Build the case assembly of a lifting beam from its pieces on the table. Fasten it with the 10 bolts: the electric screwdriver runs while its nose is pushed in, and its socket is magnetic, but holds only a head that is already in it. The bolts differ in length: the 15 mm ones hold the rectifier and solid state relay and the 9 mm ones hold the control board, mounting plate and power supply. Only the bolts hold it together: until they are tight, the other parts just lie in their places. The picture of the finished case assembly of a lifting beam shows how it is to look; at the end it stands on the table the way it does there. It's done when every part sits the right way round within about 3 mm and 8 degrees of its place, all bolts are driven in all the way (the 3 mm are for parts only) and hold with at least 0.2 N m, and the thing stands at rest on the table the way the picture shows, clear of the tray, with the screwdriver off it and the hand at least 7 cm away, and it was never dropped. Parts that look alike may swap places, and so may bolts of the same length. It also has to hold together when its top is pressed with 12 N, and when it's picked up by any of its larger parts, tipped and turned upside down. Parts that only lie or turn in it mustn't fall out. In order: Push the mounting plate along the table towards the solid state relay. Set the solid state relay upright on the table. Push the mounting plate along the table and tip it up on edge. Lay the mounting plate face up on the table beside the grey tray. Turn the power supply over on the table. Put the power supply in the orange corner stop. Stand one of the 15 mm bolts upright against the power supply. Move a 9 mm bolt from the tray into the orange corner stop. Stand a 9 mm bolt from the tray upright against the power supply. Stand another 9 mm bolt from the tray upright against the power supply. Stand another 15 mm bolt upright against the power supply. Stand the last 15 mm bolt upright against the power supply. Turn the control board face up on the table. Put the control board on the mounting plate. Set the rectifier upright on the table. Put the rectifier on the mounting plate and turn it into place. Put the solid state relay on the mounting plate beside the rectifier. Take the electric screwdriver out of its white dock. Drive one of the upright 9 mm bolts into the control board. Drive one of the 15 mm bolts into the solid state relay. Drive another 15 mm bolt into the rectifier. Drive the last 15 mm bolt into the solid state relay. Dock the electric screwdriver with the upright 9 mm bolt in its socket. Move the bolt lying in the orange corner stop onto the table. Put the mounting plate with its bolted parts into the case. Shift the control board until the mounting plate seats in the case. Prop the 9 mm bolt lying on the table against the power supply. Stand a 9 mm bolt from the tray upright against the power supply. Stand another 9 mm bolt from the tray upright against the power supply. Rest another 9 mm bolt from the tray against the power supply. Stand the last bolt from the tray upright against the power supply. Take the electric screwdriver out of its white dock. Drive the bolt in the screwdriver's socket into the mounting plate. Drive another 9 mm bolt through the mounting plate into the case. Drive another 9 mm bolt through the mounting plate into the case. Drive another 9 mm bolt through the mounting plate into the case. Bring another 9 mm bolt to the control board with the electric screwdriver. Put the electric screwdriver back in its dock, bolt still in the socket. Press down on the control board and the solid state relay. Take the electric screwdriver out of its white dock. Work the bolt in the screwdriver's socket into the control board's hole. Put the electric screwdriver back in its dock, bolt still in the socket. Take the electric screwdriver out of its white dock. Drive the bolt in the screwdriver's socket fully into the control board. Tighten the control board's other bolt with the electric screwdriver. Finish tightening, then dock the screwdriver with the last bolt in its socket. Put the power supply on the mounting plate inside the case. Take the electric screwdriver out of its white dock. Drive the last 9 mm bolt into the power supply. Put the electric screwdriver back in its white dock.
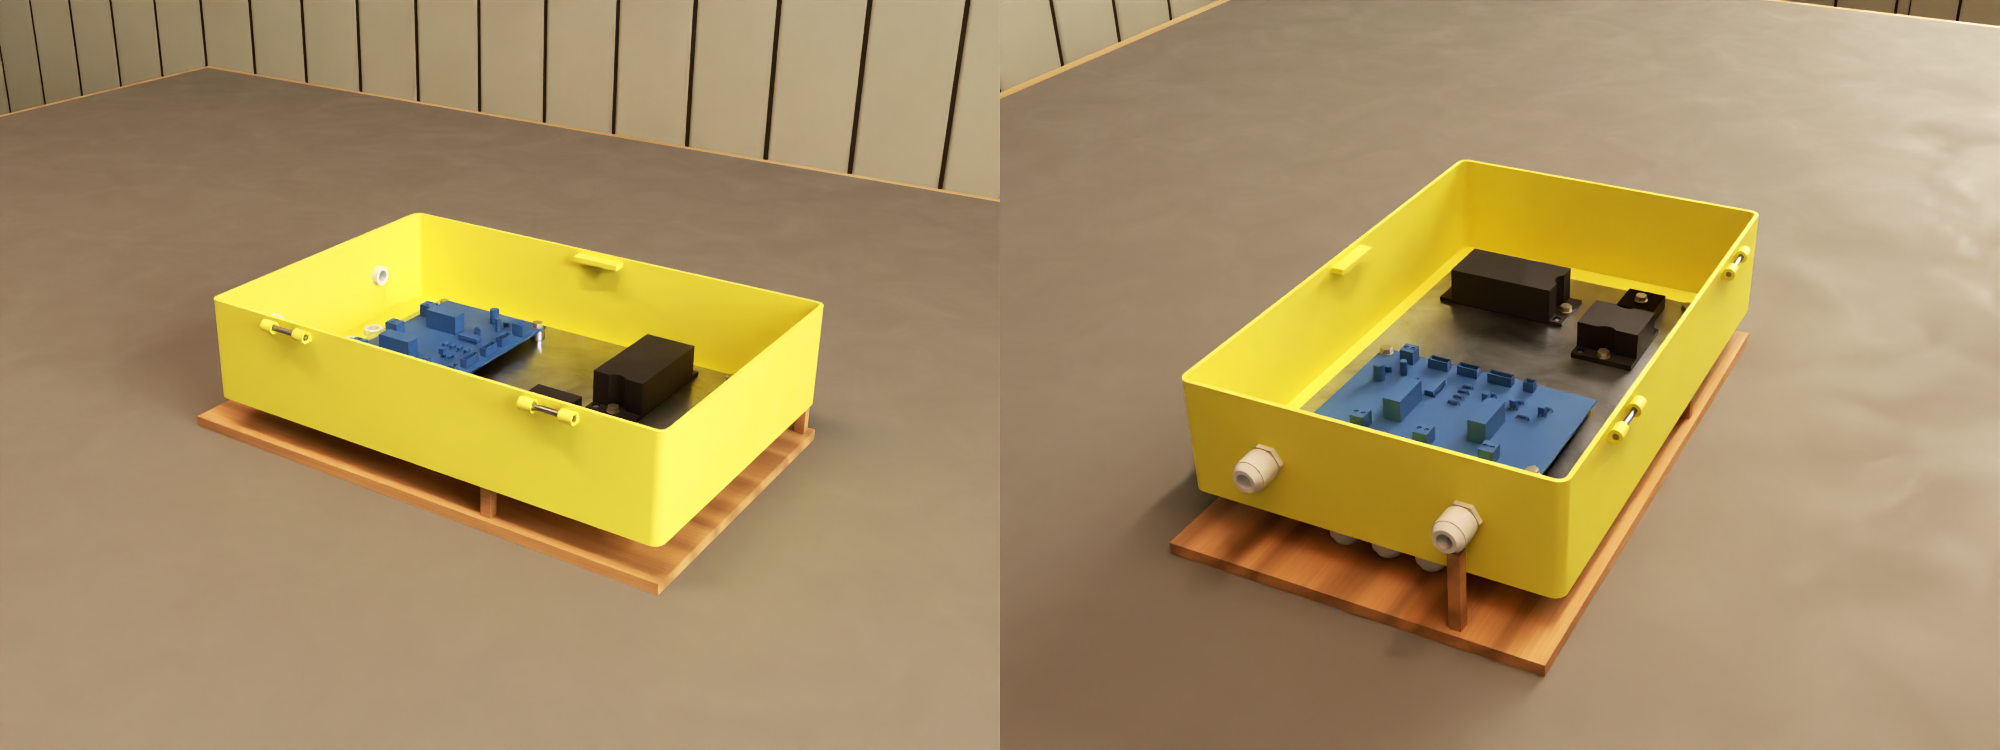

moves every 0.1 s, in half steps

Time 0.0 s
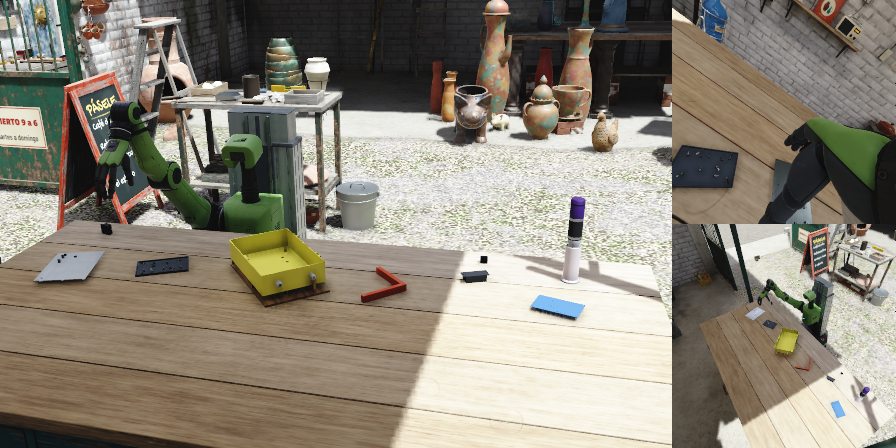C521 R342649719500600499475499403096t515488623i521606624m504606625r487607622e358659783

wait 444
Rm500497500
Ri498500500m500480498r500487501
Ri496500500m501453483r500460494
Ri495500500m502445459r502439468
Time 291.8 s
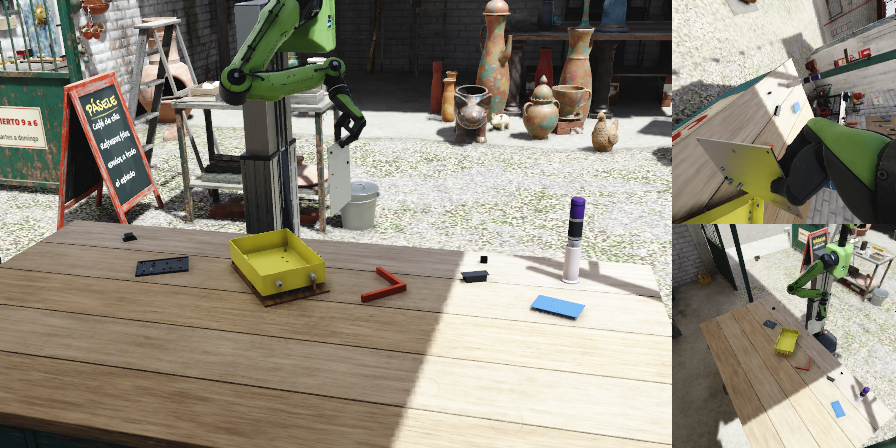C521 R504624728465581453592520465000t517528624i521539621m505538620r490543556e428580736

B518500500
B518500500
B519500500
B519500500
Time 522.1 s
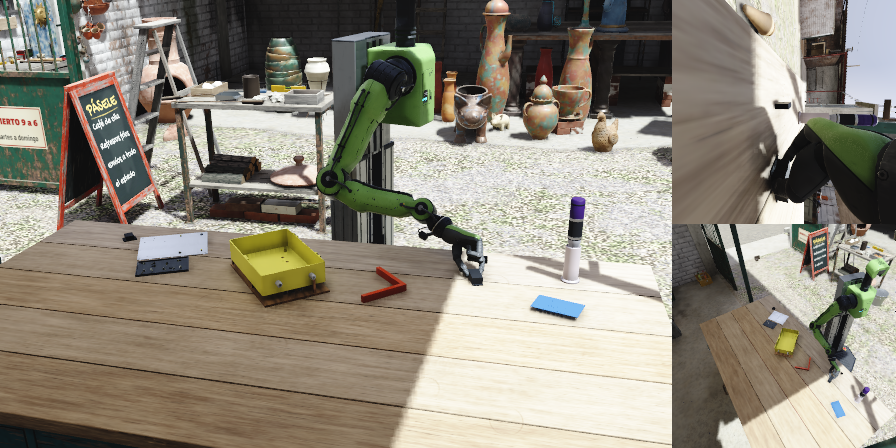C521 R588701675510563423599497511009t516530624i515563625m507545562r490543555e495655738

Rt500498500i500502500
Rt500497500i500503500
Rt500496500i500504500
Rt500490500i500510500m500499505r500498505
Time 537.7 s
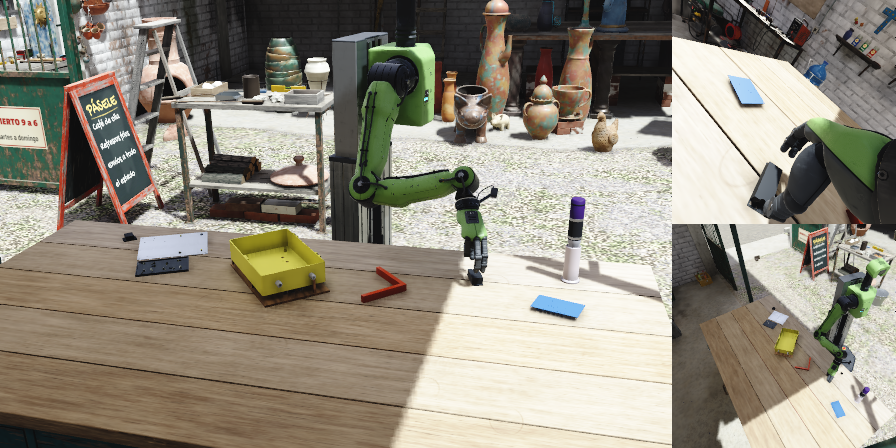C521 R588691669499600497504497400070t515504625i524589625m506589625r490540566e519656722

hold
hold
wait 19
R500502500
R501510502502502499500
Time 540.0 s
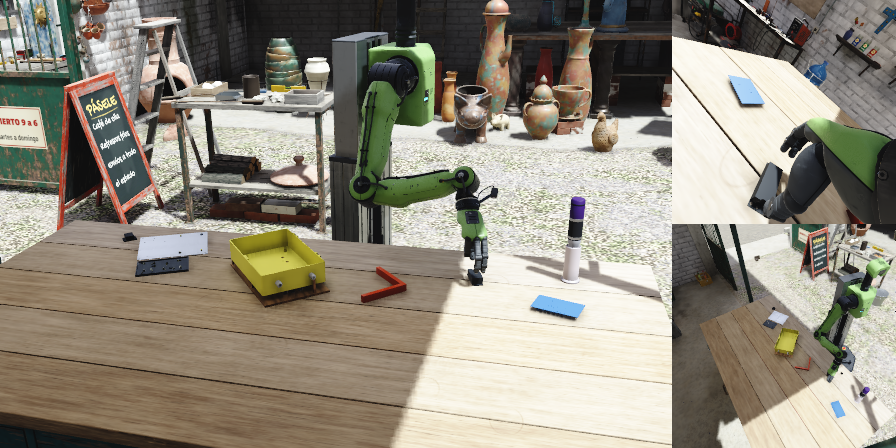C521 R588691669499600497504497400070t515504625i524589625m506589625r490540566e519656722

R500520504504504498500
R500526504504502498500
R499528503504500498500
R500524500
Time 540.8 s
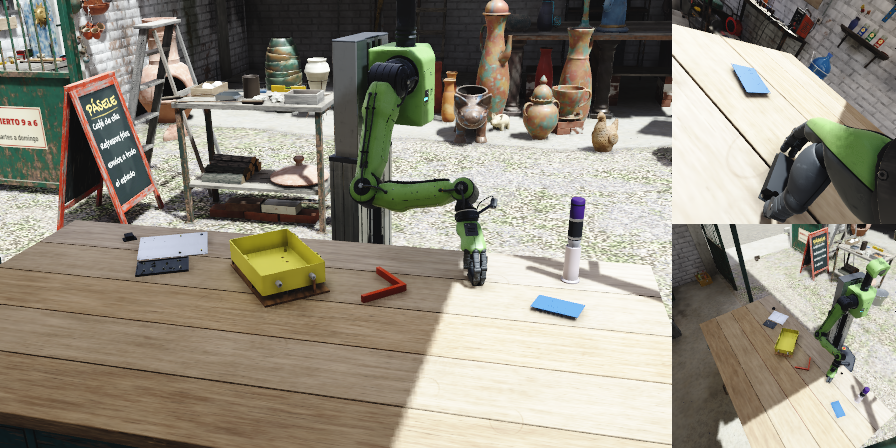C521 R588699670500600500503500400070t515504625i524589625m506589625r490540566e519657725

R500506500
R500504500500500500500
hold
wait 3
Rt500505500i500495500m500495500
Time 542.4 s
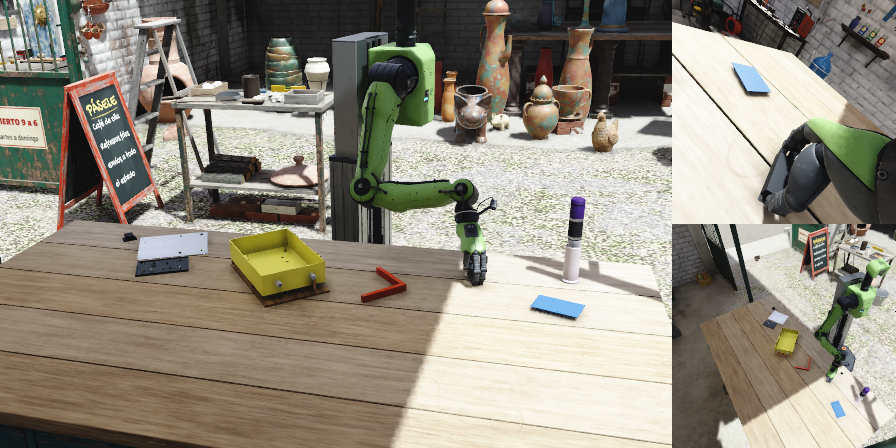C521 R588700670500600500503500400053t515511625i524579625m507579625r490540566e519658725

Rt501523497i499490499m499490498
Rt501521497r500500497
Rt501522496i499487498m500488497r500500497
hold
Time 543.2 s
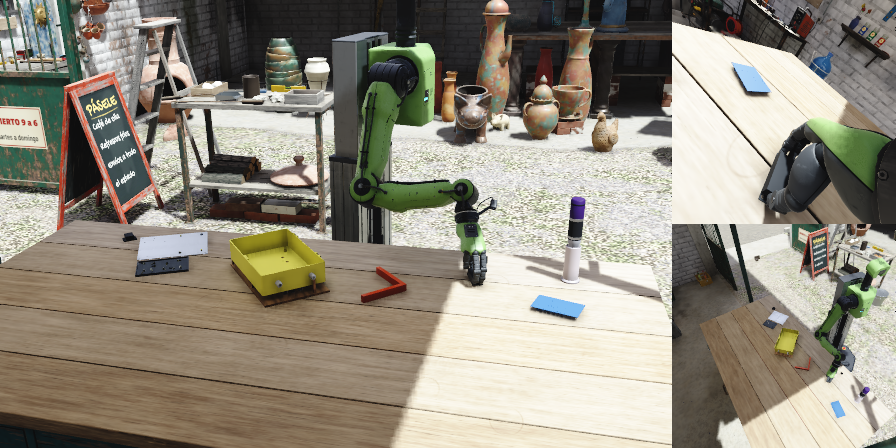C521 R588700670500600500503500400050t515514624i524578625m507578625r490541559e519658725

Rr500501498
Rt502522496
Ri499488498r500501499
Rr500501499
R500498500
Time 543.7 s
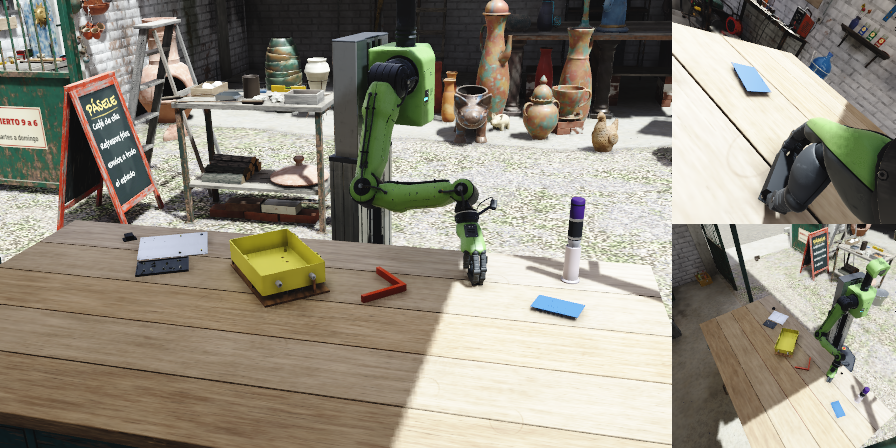C521 R588700670500600500503500400050t515514624i524578626m506578625r490543556e519658725

R501496502
R501490502
R500486500
R500482500498500501500
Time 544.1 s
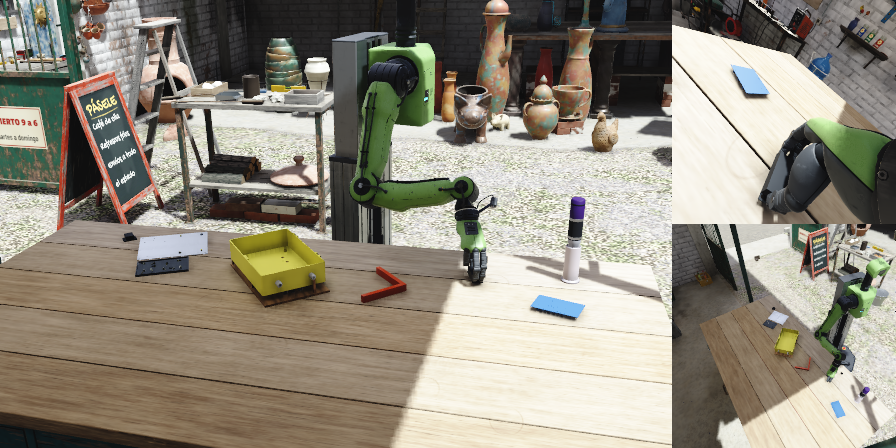C521 R588698670500600500503500400050t515513624i524578625m506578625r490543556e519657725

R500478500498500501500
R500480500
hold
hold
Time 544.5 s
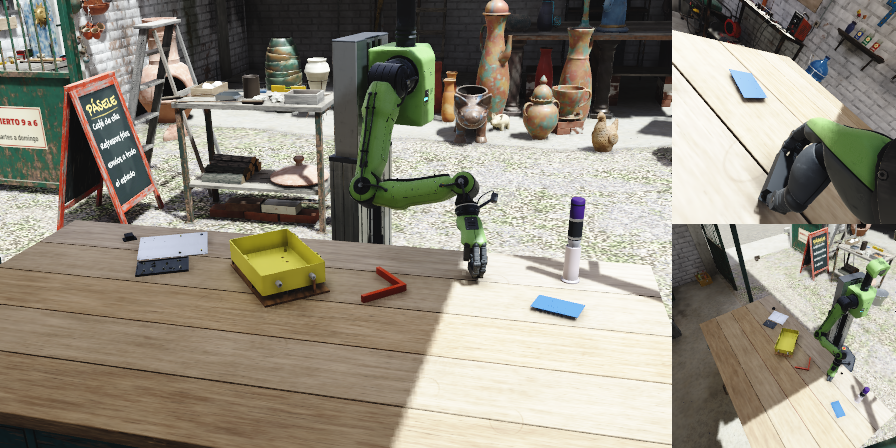C521 R588695670500600499503499400050t515513624i524578625m506578625r490543556e519657724

hold
hold
R501500502500500500500
hold
hold
hold
hold
hold
hold
hold
hold
R500498500
hold
hold
hold
R500500500
hold
hold
hold
hold
hold
hold
hold
hold
hold
hold
hold
hold
hold
hold
hold
hold
hold
hold
hold
hold
hold
hold
hold
hold
hold
hold
hold
hold
hold
hold
hold
hold
Rt501522496
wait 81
R500496500
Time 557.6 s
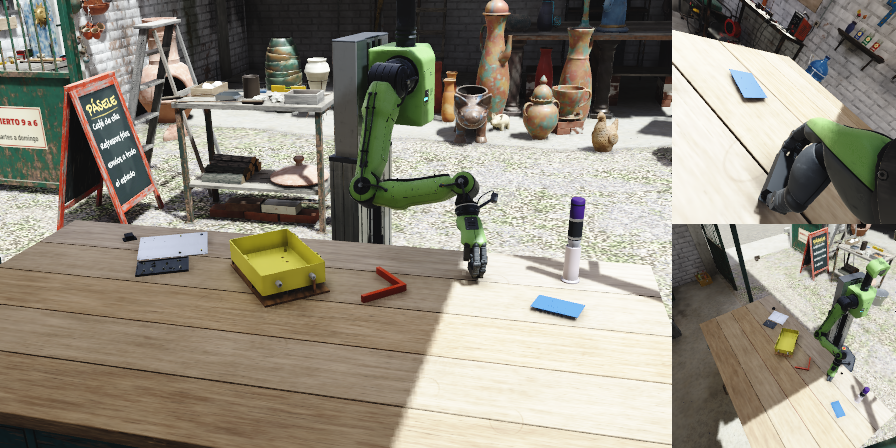C521 R588695670500600499503499400050t515513624i524578625m506578625r490543556e519657724

R500486500e502486499
R500470500e502470499
R500456500e501456502
R500448500e501446502
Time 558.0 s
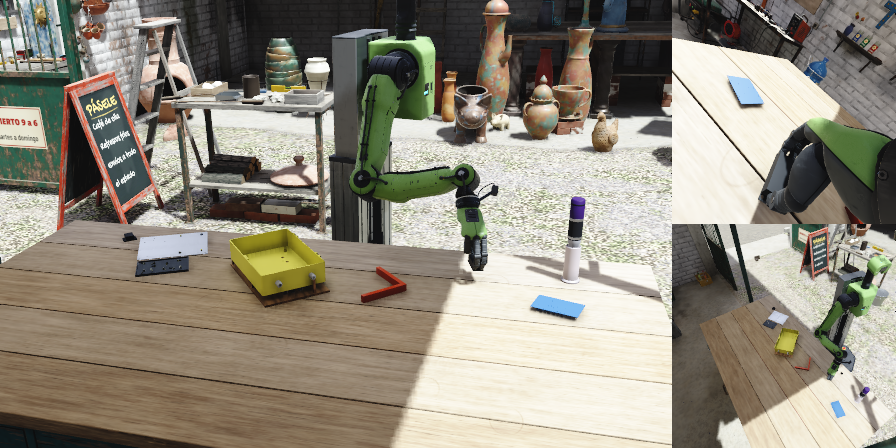C521 R588688670499600499503499400050t515513624i524578625m506578625r490543556e519652724

R500438500e501436502
R500432500e501428502
R500428500e502420504
R500430500e501414506
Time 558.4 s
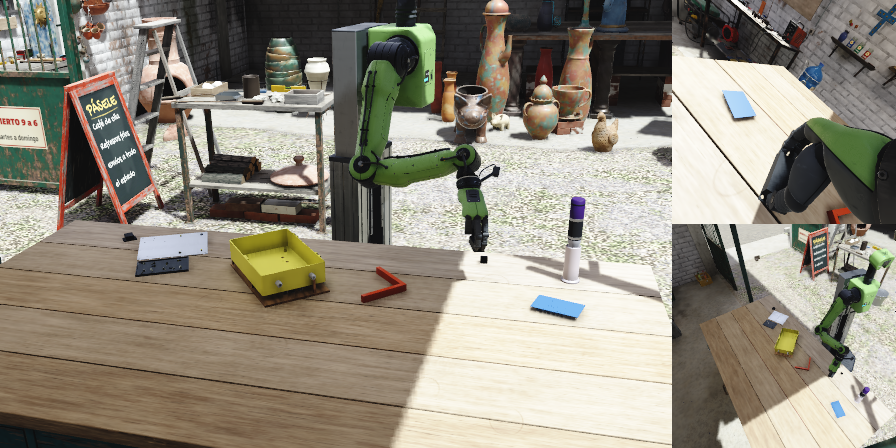C521 R588674670499600497502497400050t515513624i524578625m506578625r490543556e519641723

R500434500e500410509
R500440500e501410511
R500450500e500412513
R499462498e501422515
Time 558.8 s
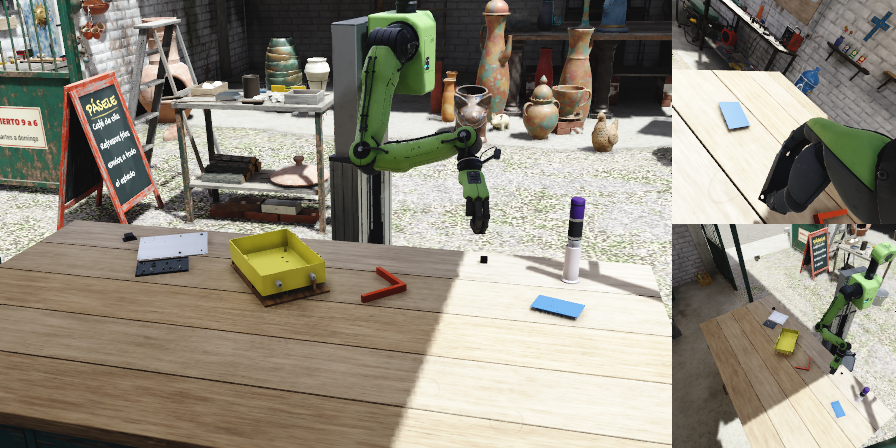C521 R588663670499600497502497400050t515513624i524578625m506578625r490543556e519630722

R499476498e501436515
Re500456513
hold
R499502503502500499500t502522496
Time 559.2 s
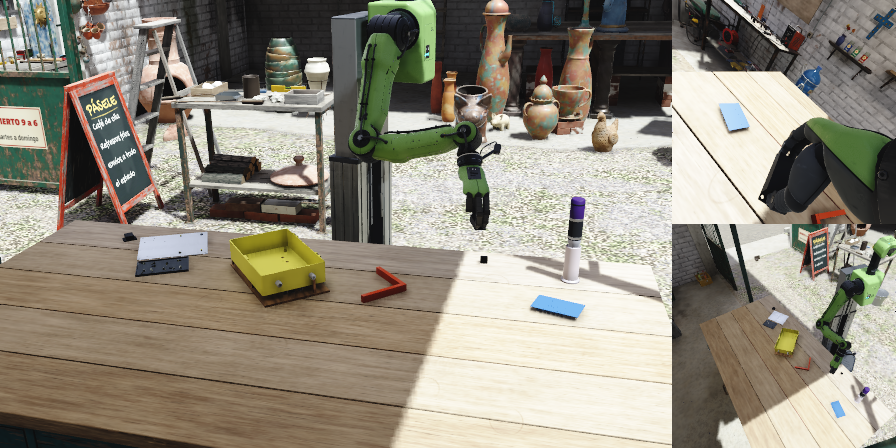C521 R588661670499600499503499400049t515513624i524578625m506578625r490543556e519622724

hold
hold
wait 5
R500498500
hold
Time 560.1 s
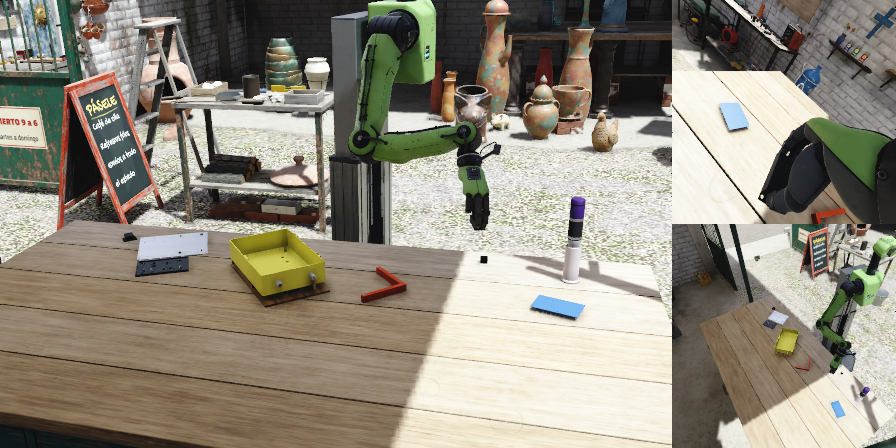C521 R588661670499600499502499400049t516513624i524578625m506578625r490543556e519623724

R496502497
R483516492498498501500
R465534488495494503500
R446548484492492502500
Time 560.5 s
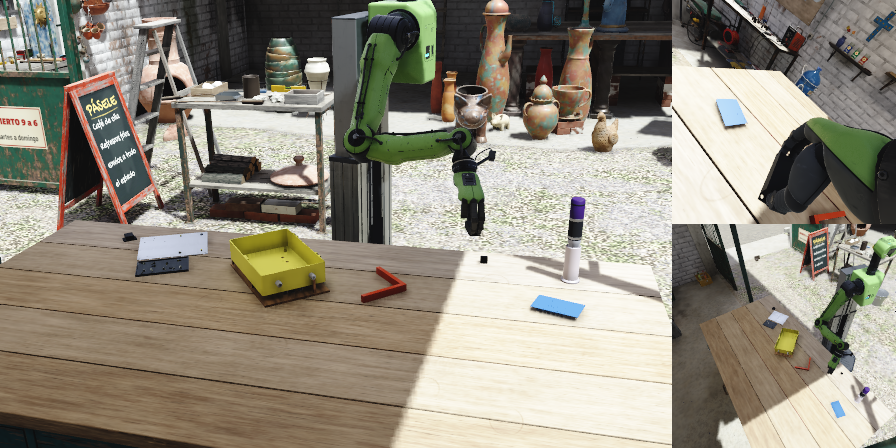C521 R584666668498600496505496400049t516513624i524578625m506578625r490543556e515622724

R433554481492490502500t501522497
R423558483492488502500
R418558486494484501500
R412556491496482502500t501523496
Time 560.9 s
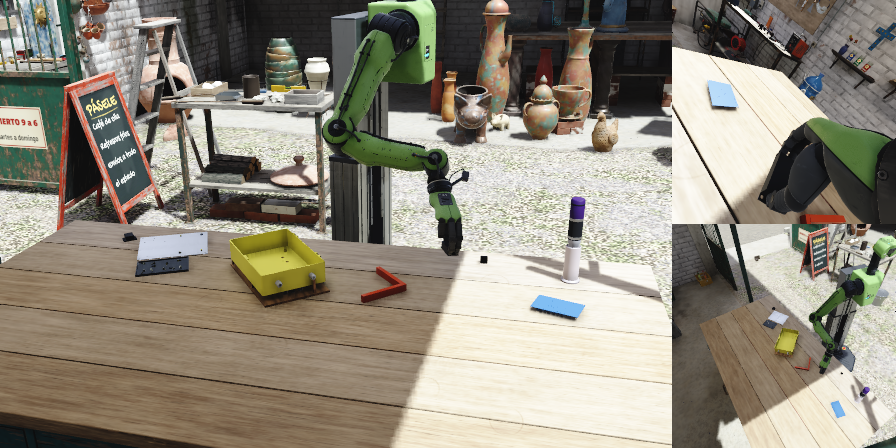C521 R568678664498600491515491401049t516513625i524578625m506578625r490543556e501615724

R410554496498480501500
R406548502500480500500
R403544506504478500500
R402538513507476501500
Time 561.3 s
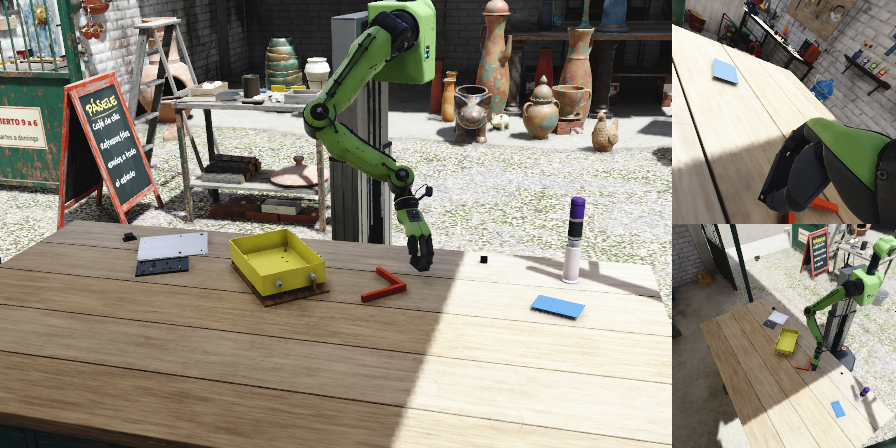C521 R548688664499600492530493405049t515513624i524578625m506578625r490543556e487604722

R405532518509476500500
R411524522511478499500
R421518524513480498500
R434510524513484500500
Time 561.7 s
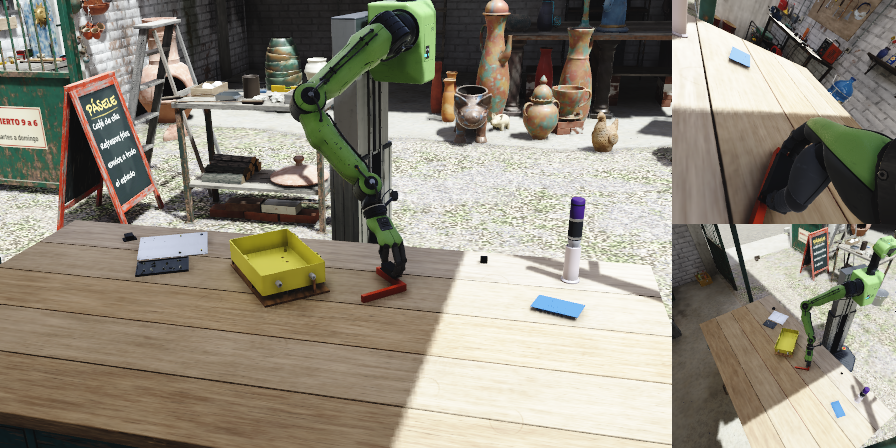C521 R530693669500600500544500410049t515513624i524577625m506578625r490543556e479591720

R449506522511486499500
R466506516506492499500
R480508509503496501500
R492510506500498500500
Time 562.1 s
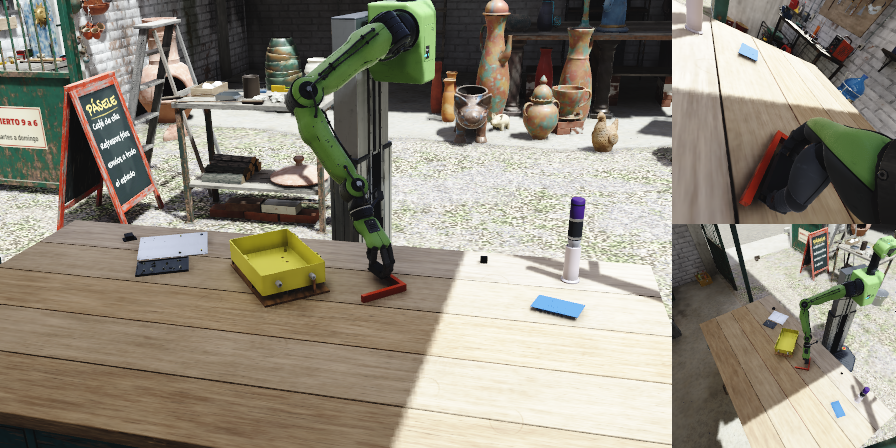C521 R524695672499600504549504413049t515513624i524577625m506578625r490543556e477587719

R497510504
R501506502
R500502500
hold
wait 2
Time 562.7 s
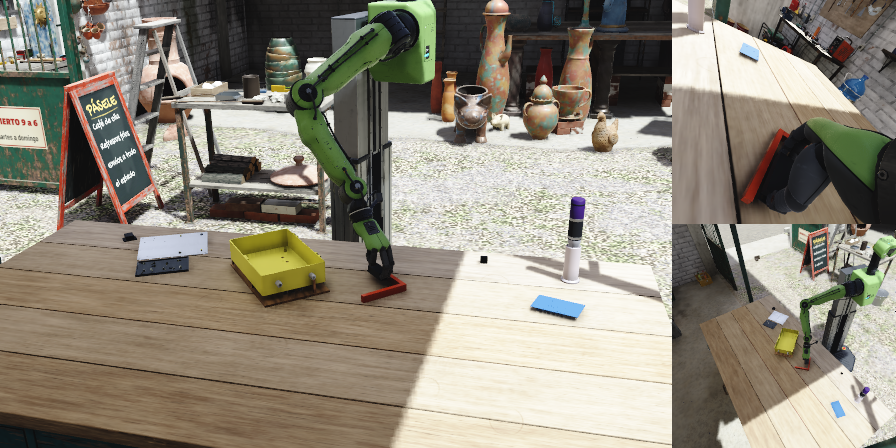C521 R524696672500600504549504413049t515513624i524577625m506578625r490543556e476589721

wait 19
R500502500498500501500
R502506499497500499500
R502510499
R500514500497500499500
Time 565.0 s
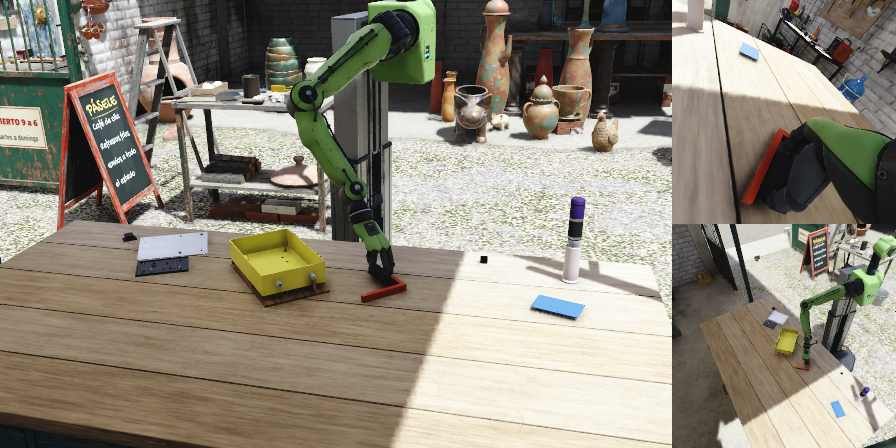C521 R524697672500600503549503413049t515513624i524577625m506578625r490543556e477591722

R499516503497500499500
R501512502
R503508501
R500506500
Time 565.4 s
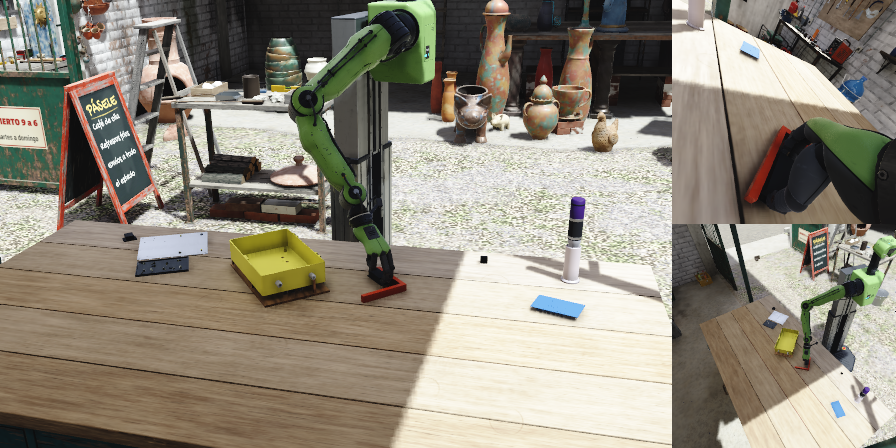C521 R524699672501600502549501413049t515513624i524577625m506578625r490543556e477594724

R500504500
hold
hold
R500500500500500500500
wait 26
Rt502521497
Rt501510499i499495499m500495499
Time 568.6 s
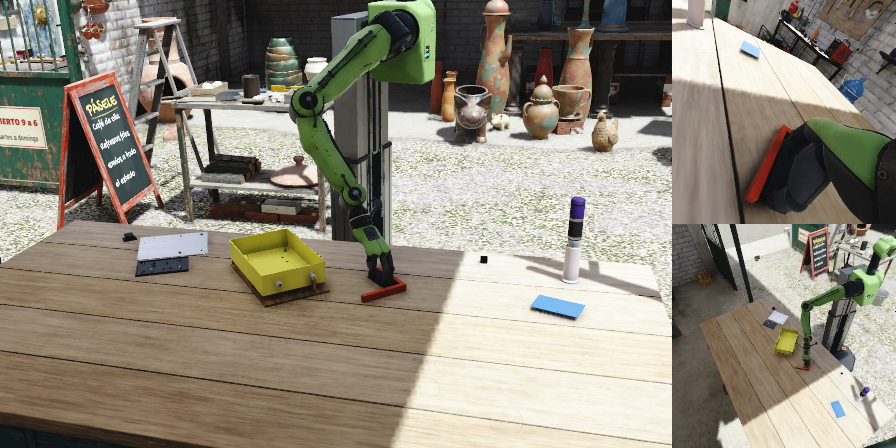C521 R524700672501600502549501413049t515513624i524577625m506578625r490543556e477595725

Rt500499500i500501500m500501500
Rt500498500i500502500m500502500
Rt500498500i500503500m500503500
Rt500497500i500504500m500504500
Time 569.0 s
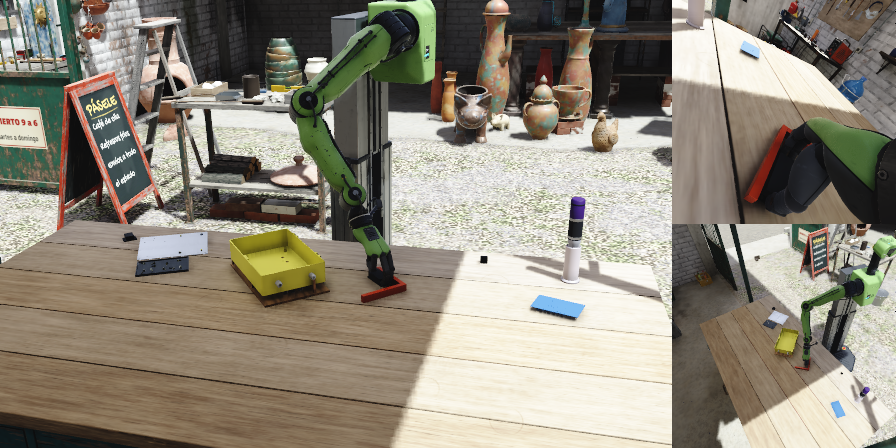C521 R524700672501600502549501413055t515510625i524580625m506580625r490543556e477595725

Rt500493500i500508500m500507500r500499503
Rt500495500i500506500m500506500r500498506
Rt500498500r500497507
Rr500499506
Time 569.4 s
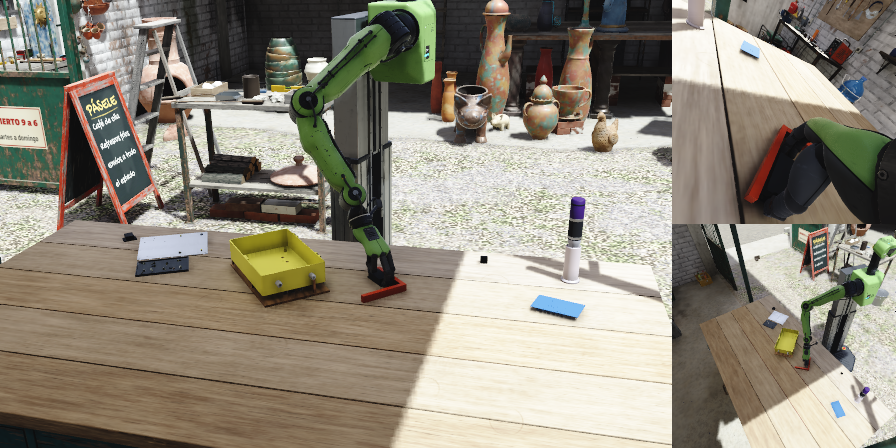C521 R524700672501600502549501413066t515506625i524587625m506587625r490540562e477595725

Rr500500504
Rr500500503
hold
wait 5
R500496500
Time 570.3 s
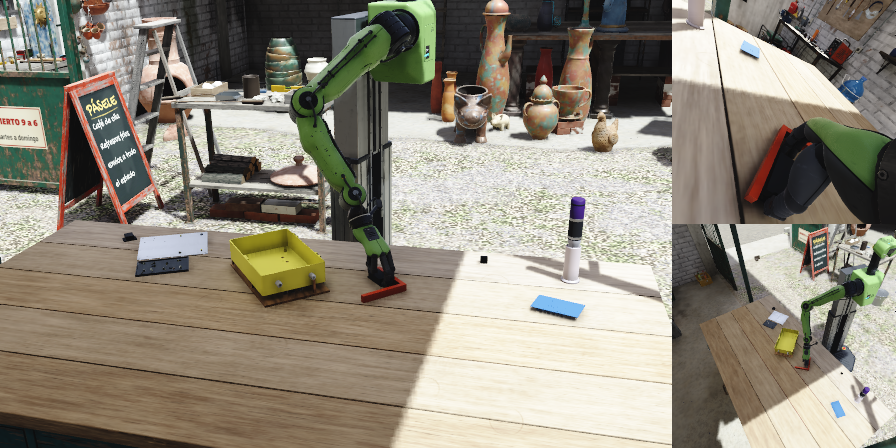C521 R524700672501600502549501413066t515506625i524587625m506587625r490540566e477595725

R500492500
R500488500
R500484500503500501500
R500478500
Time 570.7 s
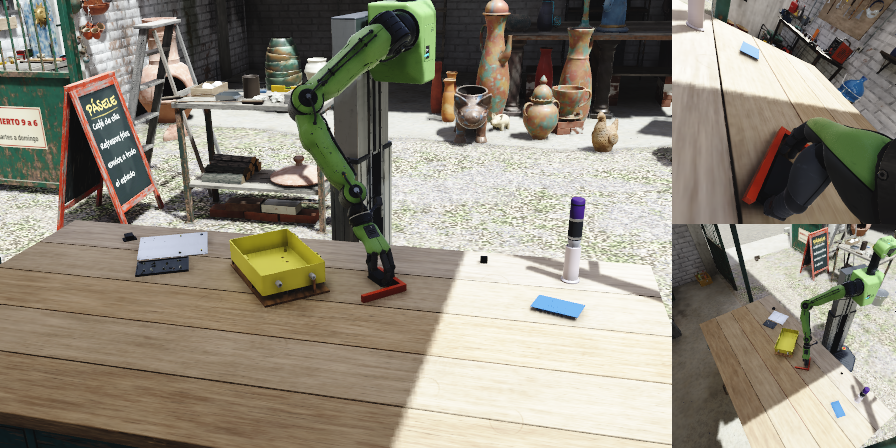C521 R524698672500600503549502413066t515506625i524587625m506587625r490540566e477592723

R500474500503500501500
R500470500504500503500
R501474502504500503500
R501486502
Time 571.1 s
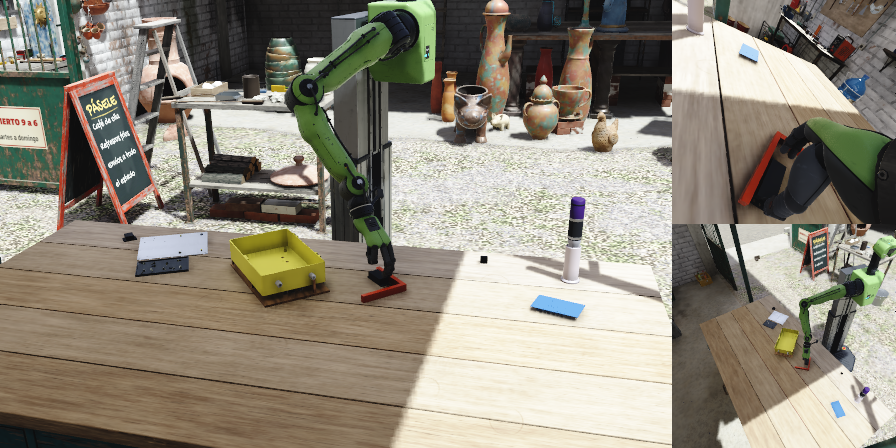C521 R524693672499600505549505413066t515506625i524587625m506587625r490540566e477585717

hold
hold
hold
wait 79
Rt499499500i499503500m500496499
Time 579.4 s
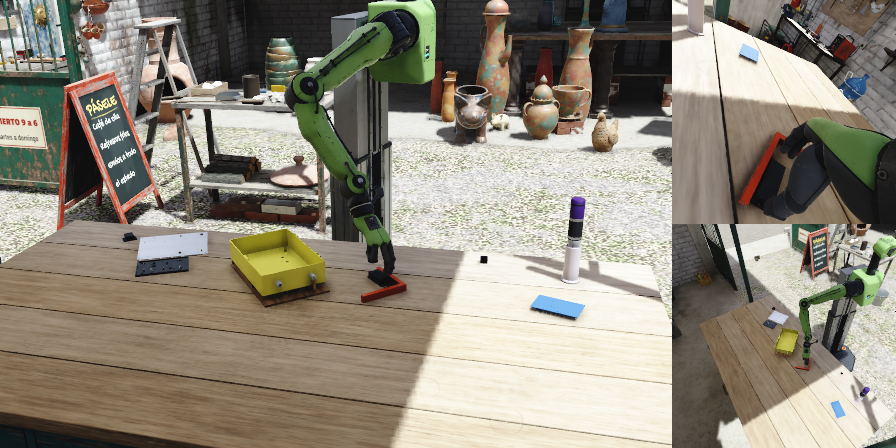C521 R524692672498600506549506413066t515506625i524587625m506587625r490540566e477584717

Rt500493501i497509501m499482491
Rt500487500i494514500m499462471
Rt500485498i493514498m500463456
Rt500489498
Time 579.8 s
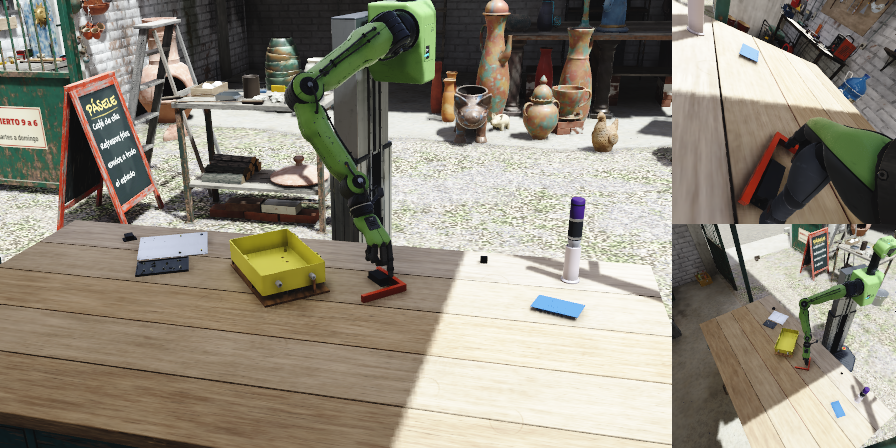C521 R524692672498600506549506413068t515492624i517603625m505546588r490540566e477584717

hold
Ri499503499m500498493
Rm500500495
hold
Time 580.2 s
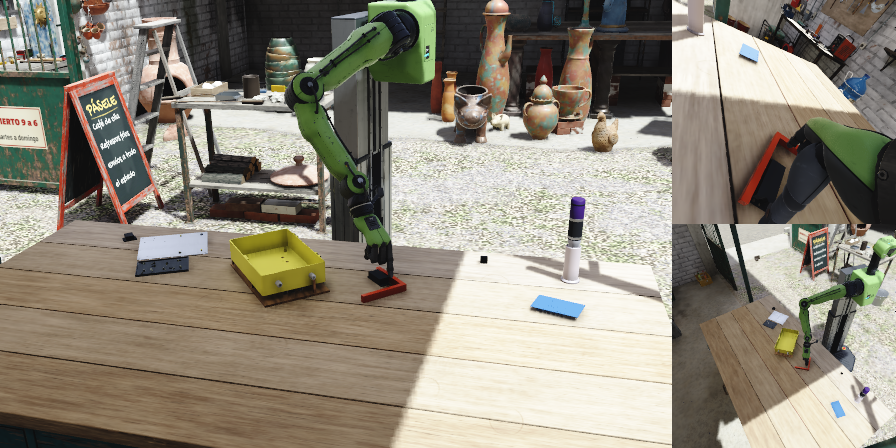C521 R524692672498600506549506413071t515488623i515605624m506543575r490540566e477584717

hold
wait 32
R500496500
R500490500501500502500
R500480500504500503500
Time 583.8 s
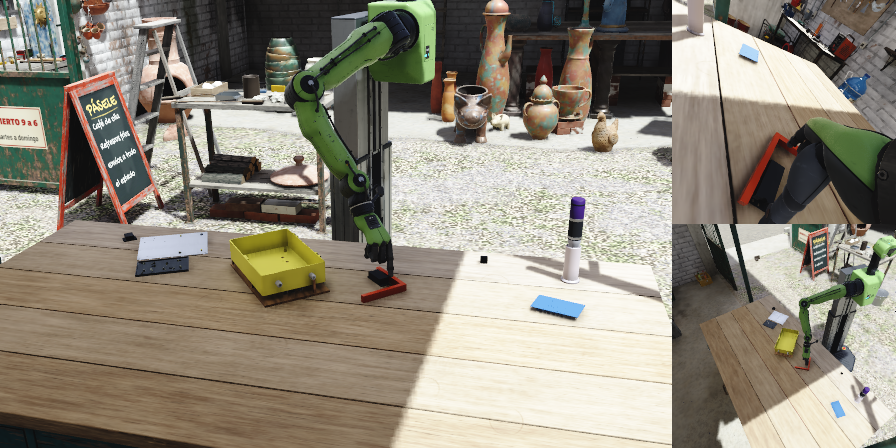C521 R524691672498600507549507413072t515488623i515606624m506543575r490540566e477583716

R500472500504500505500
R500466500506502508500
R498464501504506514500
R501466502499508521500t500512502i500493502
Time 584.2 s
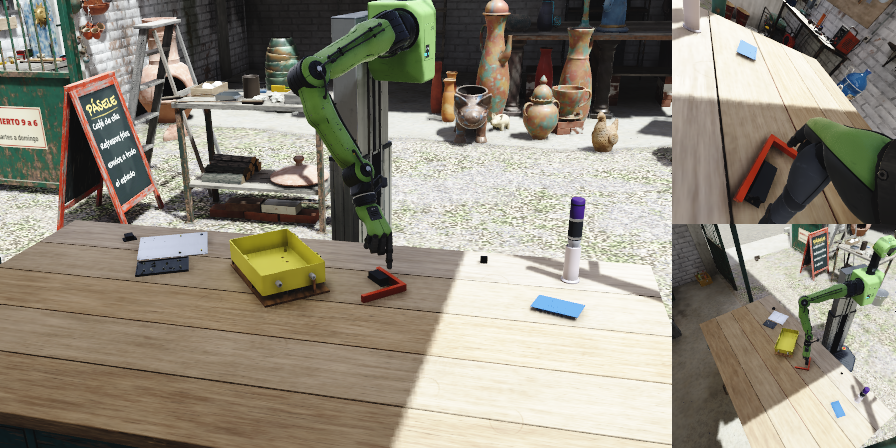C521 R523684672491599509546513412071t515488623i515606624m506543575r490540566e481572707

R503466501489512523500t500516501i500488502
R504466503480514523500t500514498i500489501
R502462504474514521500t500510493i500488495e509490491
R500458504474512521500t501511486i500489490
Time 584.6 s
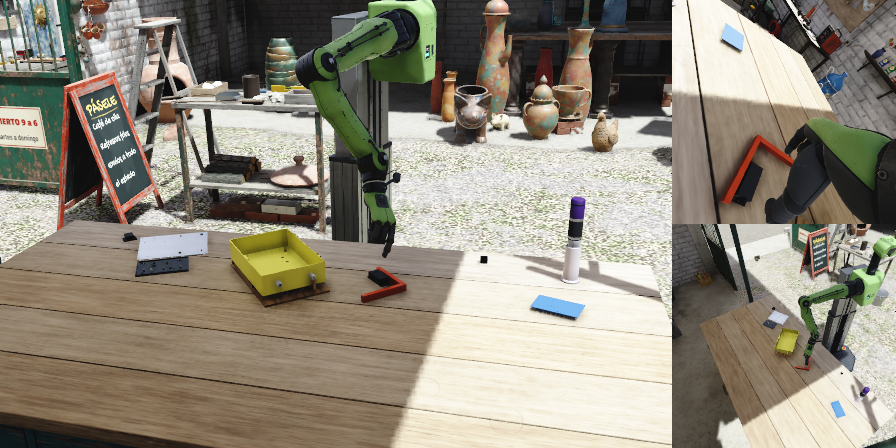C521 R523677672476597497536506407044t515507620i515588623m506543575r490540566e487566701

R499452503474512519500t501510485i501487483
R501448502474512519500t501511489i501490487
R502448499476512516500t501512495i501490493
R500452500479510512500i501490498
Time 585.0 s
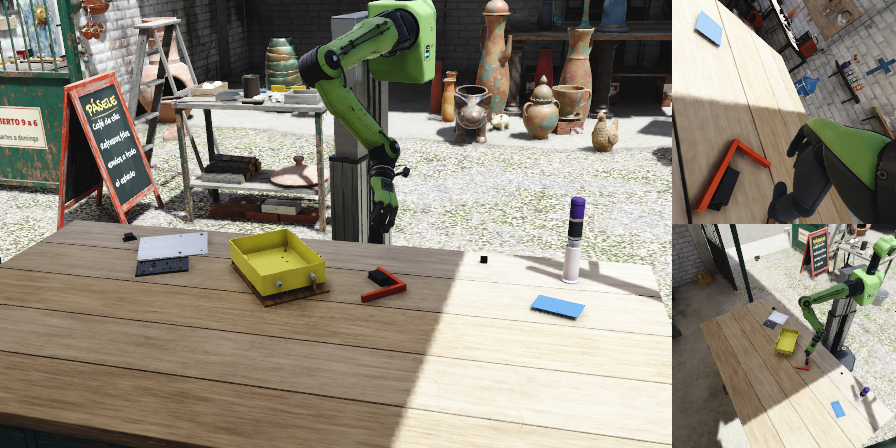C521 R523666671464592483528493404022t517522607i516574608m506543575r490540566e489564699

R496460502483506510500t501510499i502488499
R496470502488504508500i501488500
R497486499494502505500i500495500
Rt500505500i500496500
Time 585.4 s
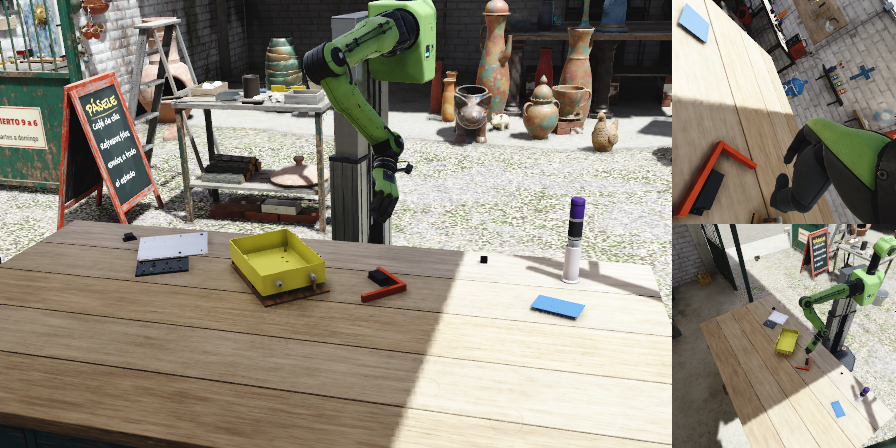C521 R523661671459588477526487404008t518530606i518562608m506543574r490540566e492562696

Rt500498500i501497499
Rt500503497i502489495m500500498r500501498
Rt501512493i503484491m500500497r500500497
R504498500t502518490i504483489m500500497r500500497 B500500505
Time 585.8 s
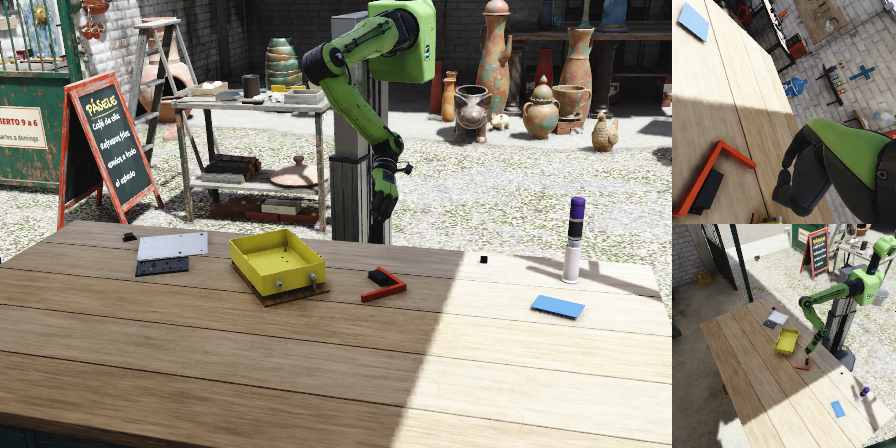C521 R522661671459588477526487404000t518537602i521550602m506543572r490540564e492562697

R514496498500498500500t500498503i498508505m500500502r500500502 B500500519
R539494493502492499500t500496504r500500503 B500500538
R563492492504488500500 B500500553
R571492495504488500500i499504501 B500500560
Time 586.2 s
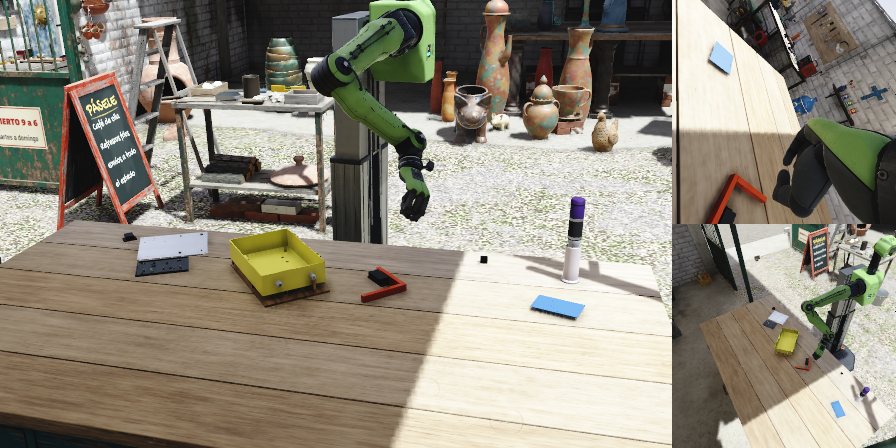C521 R548661669463589473541489410002t518534606i518559608m506543574r490540566e497569697

R552494498502490499500 B500500557
R517496499 B500500546
R479500497497504499500 B500500526
R445504495497510499500 B497500509
